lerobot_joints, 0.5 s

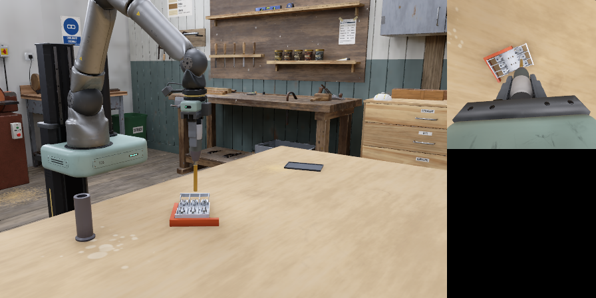R joints 9 23 18 109 -9 48 -9, 513 47 203, 0 1 -100, -38 93 1, 36. Torso joints 510. Base. Camera 1275 -797 430, -60 77 -22, 79 62 0
{"j1.pos": 9.1, "j2.pos": 23.3, "j3.pos": 17.7, "j4.pos": 109.3, "j5.pos": -8.6, "j6.pos": 48.3, "j7.pos": -9.2, "grip.pos": 33, "t1.pos": 510.3, "forward.pos": 0.0, "left.pos": 0.0, "turn_left.pos": 0.0}

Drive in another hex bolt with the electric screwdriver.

{"j1.pos": 25.0, "j2.pos": 27.9, "j3.pos": 37.1, "j4.pos": 111.7, "j5.pos": -21.3, "j6.pos": 47.0, "j7.pos": -28.3, "grip.pos": 0, "t1.pos": 511.3, "forward.pos": 0.0, "left.pos": -0.1, "turn_left.pos": 0.0}
